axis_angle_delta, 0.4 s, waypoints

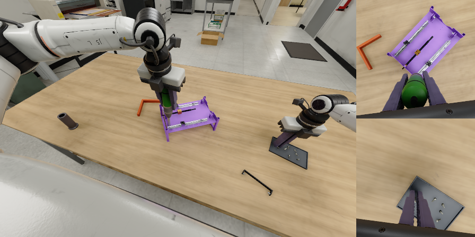R 566 -338 15, 0 0 -100, 13 -99 0, 7. L 465 169 213, 21 -1 -98, -9 -100 -1, 37. Base. Head 18 50. Camera 143 24 543, 61 20 -76, 32 -95 0

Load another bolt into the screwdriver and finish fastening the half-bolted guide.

right position: 0.0 -0.1 0.0; rotation: -0.07 -0.69 0.72 0.5; gripper: 0.0
left position: 0.0 0.0 -0.3; rotation: -0.55 -0.04 -0.84 0.9; gripper: 0.0
base: 0.0 0.0 0.0
